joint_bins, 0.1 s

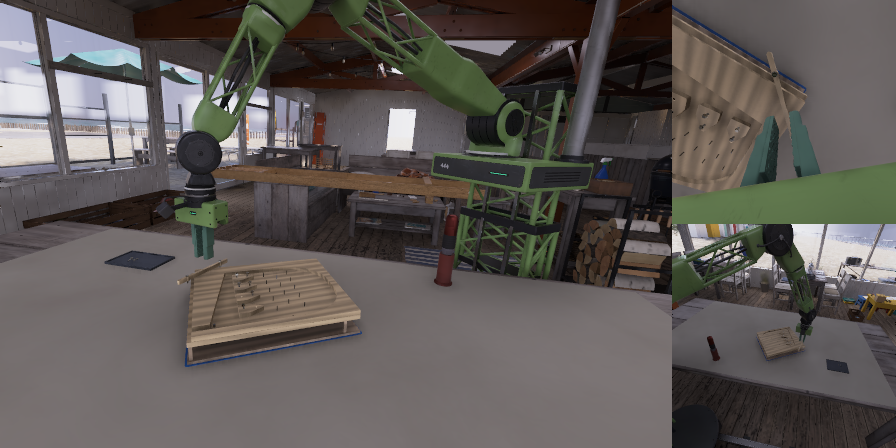R joints 1 63 88 0 29 -39, 956 -17 84, 0 0 -100, 62 -78 0, 17. Torso joints 816. Base. Camera 1036 752 379, -46 -85 -26, -88 47 5

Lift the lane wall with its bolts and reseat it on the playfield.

128 129 128 128 128 128 41 128 128 128 128
